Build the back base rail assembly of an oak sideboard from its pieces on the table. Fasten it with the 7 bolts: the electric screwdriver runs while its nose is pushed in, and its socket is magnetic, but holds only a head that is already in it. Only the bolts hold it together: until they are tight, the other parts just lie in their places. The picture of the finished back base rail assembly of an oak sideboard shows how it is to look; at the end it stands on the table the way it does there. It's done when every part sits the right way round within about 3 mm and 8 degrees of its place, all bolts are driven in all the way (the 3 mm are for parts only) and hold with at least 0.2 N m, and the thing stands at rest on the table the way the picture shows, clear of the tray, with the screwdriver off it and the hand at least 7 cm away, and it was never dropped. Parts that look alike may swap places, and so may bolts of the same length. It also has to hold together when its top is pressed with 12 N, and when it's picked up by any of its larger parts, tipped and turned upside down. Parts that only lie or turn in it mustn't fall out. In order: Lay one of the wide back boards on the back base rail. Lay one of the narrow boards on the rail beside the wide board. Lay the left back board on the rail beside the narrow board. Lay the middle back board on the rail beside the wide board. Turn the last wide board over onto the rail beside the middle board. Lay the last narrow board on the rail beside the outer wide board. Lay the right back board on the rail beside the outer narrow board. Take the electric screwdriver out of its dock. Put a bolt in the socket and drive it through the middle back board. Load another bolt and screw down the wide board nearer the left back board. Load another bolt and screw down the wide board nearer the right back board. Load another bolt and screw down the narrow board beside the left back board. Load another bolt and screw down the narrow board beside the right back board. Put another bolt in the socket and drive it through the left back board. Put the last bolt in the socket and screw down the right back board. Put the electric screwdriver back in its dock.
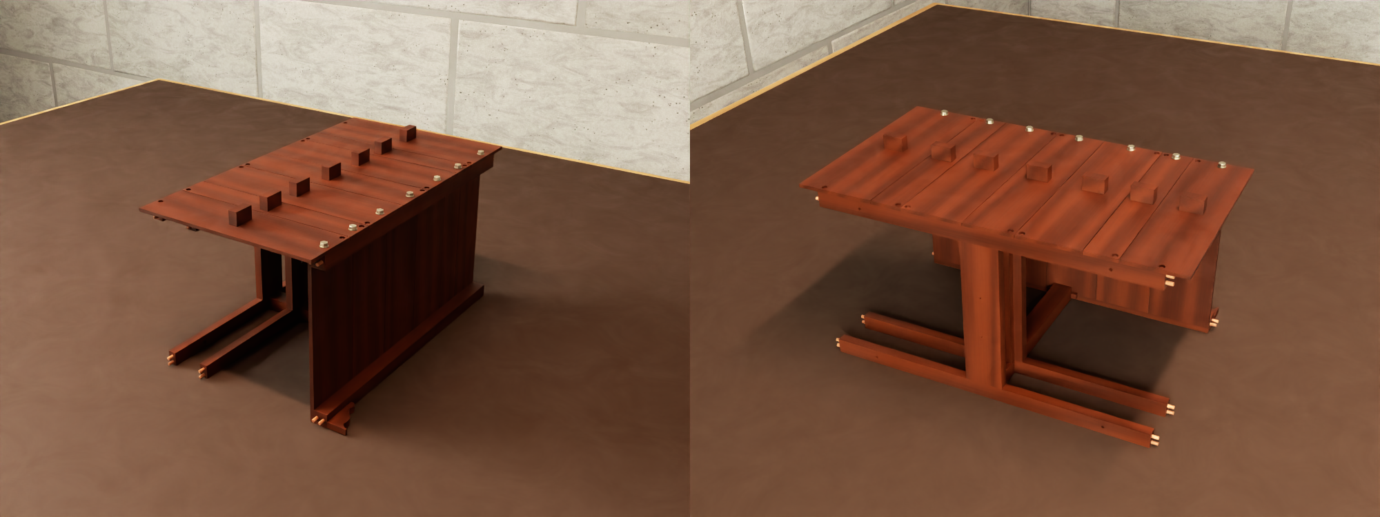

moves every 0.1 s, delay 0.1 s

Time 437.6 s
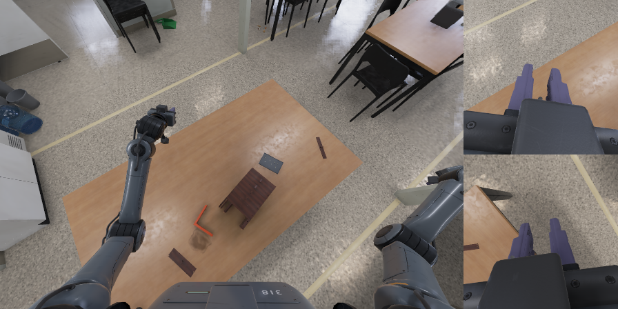C568 R711656280530595496512492401025e621620233 L432641371498561580599513492022e417638240 E500568

R513501472503514509500 L470478521510494501500
R510501475503514509496 L476483517507495501500
R509501478503514509500 L484487512505496501500
R509501480504513509500 L491494507503498501500
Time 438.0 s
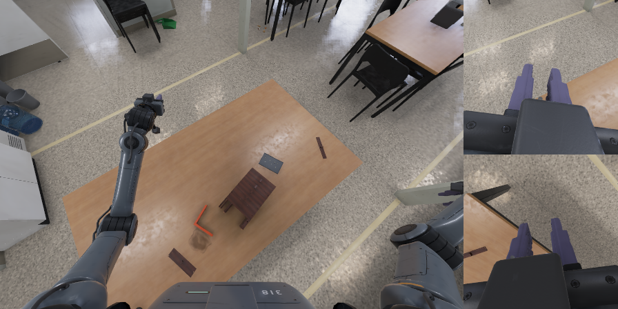C568 R717656269515599496491497400027e627613234 L420632380490550586599515502022e411634245 E500568

R507500481504511509500 L496498503
R505499485503508507500
R503499490502506505500
R501500495501504503500
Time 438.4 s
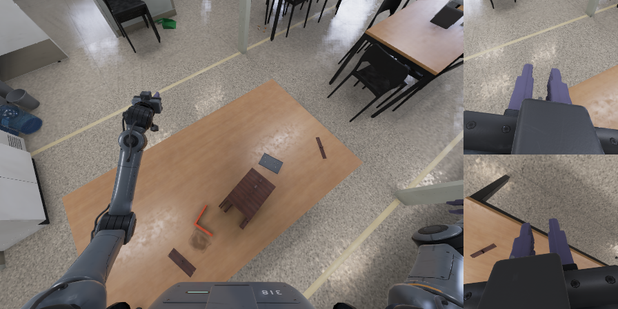C568 R720656261502600501475501403023e634602234 L419631381489548587599516504022e410633246 E500568

hold
R500500500
hold
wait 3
B504502505
